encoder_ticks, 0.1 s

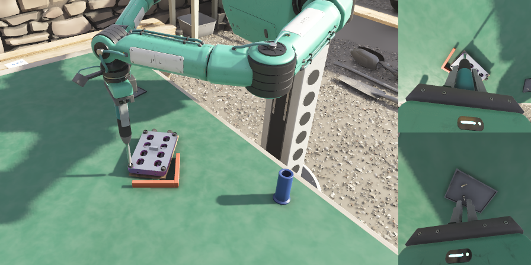R joints 34 64 -56 115 -118 83 -96, 458 -354 792, 0 0 -100, 62 78 0, 12. L joints 84 24 -85 80 84 -92 -133, 667 94 965, -1 0 -100, -16 -99 0, 34. Torso joints 646. Base. Camera 975 886 1527, -46 -66 -59, -82 57 0
2437,2779,1412,3360,711,2993,956,12,3003,2315,1080,2963,3000,1005,535,34,646,0,0,2048

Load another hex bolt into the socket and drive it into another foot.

2437,2779,1412,3360,711,2993,957,12,3005,2316,1082,2963,3002,1002,534,24,645,0,0,2048
